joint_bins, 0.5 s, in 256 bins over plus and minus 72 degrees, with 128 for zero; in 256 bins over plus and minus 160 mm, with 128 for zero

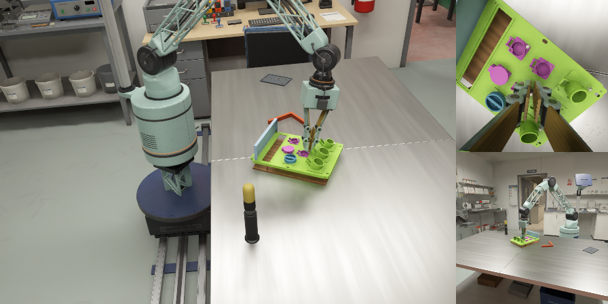R joints 92 44 93 -15 48 62, -59 -809 829, -19 8 -98, 58 -79 -18, 6. Torso joints 6. Base. Camera -1257 -1310 1708, 66 49 -57, 55 -83 -9

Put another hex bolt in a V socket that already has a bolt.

128 128 128 128 128 128 30 128 128 128 128
